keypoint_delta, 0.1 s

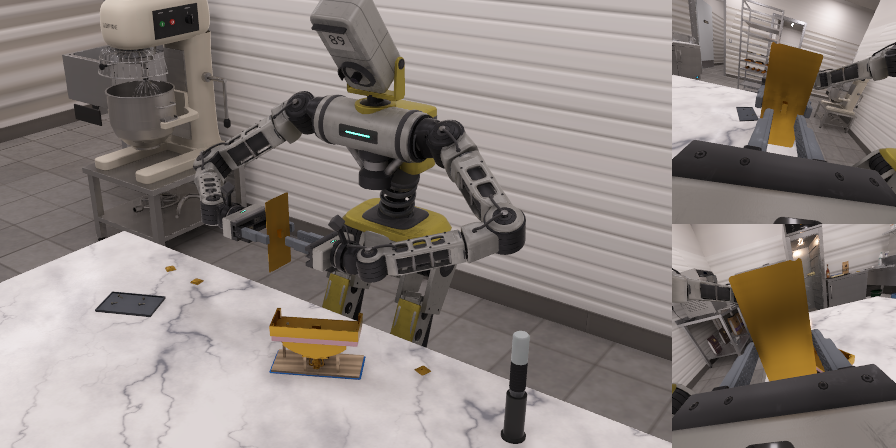R -147 782 1703, 78 0 -63, -63 0 -78, 73. L -101 781 1665, -78 0 63, 63 0 78, 30. Base. Camera 1031, -1 41 91, 100 2 0

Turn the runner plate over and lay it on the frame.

R500500500494499492506499508 L483501515500498499500499499 B500500500
